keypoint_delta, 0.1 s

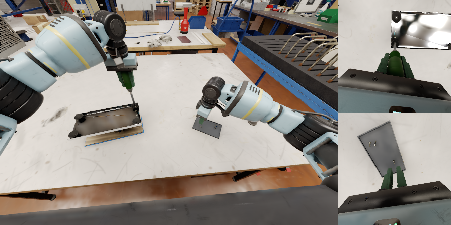R 173 478 356, 0 100 0, -56 0 -83, 12. L -181 296 424, -1 100 0, -100 -1 -8, 31. Base. Camera 537, 0 76 65, 100 0 0

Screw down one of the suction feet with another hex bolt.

R500500500 L499501502531500502472500498 B500500500
